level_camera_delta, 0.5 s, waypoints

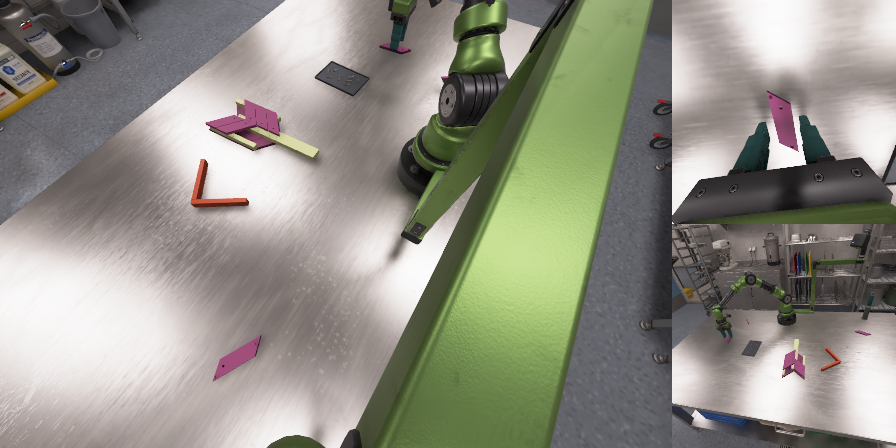R 206 492 885, 0 100 0, -45 0 -89, 42. Camera 1282, 0 92 40, 100 0 0

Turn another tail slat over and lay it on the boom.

R500507500
